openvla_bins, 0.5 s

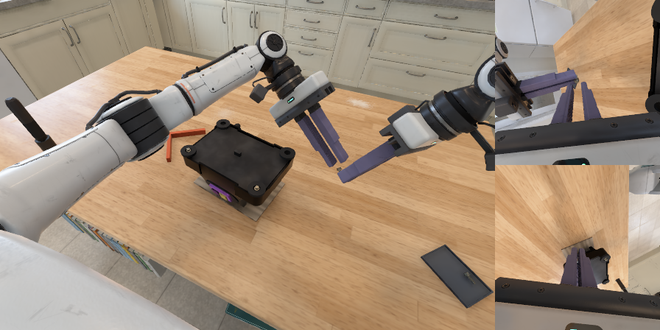R 202 20 479, -49 50 72, -78 12 -61, 4. L 186 -15 499, 56 83 6, -55 31 78, 17. Base. Head 25 47. Camera 557, 0 -68 -73

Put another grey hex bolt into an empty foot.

128 128 128 128 128 128 0 130 134 127 130 129 127 0 128 128 128 128 128
